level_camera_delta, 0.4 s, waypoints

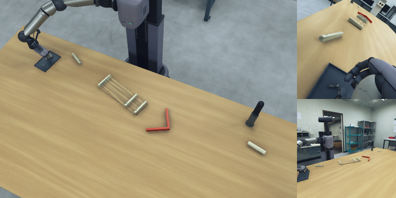R -647 1529 1286, 20 96 22, 74 0 -67, 5, tips 15 27 90, 15 53 92, 6 37 62, -8 34 56. Base. Camera 1552, -1 85 53, 100 1 0

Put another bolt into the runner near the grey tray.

R509517508500500500501t500499500i500501500m500500500r500500500 B500500500
